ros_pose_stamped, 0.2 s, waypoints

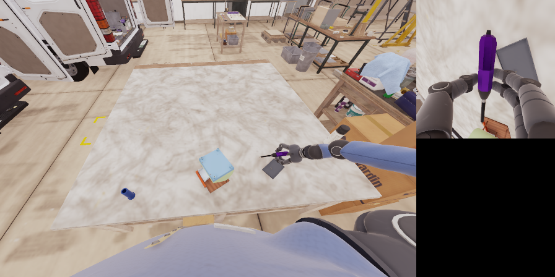R 607 -531 131, 48 24 -85, -86 -7 -51, 24, tips 0 -24 176, 15 22 177, -15 22 178. Base. Head -4 51. Camera 130 -16 955, 62 -4 -78, -7 -100 -1
pose: {position: {x: 0.6070, y: -0.5311, z: 0.1314}, orientation: {x: -0.723, y: 0.633, z: -0.107, w: 0.257}}
gripper: {position: 0.0236}
thumb: {thumb_x: 0.0000, thumb_y: -0.0242, thumb_z: 0.1763}
index: {index_x: 0.0152, index_y: 0.0220, index_z: 0.1774}
middle: {middle_x: -0.0152, middle_y: 0.0218, middle_z: 0.1777}
base: {forward: 0.0000, left: 0.0000, turn_left: 0.000}
head: {pan: -0.066, tilt: 0.896}

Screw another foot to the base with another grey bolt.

pose: {position: {x: 0.6001, y: -0.5042, z: 0.1521}, orientation: {x: -0.657, y: 0.696, z: -0.016, w: 0.289}}
gripper: {position: 0.0090}
thumb: {thumb_x: 0.0000, thumb_y: 0.0032, thumb_z: 0.1650}
index: {index_x: 0.0152, index_y: -0.0011, index_z: 0.1684}
middle: {middle_x: -0.0152, middle_y: -0.0026, middle_z: 0.1677}
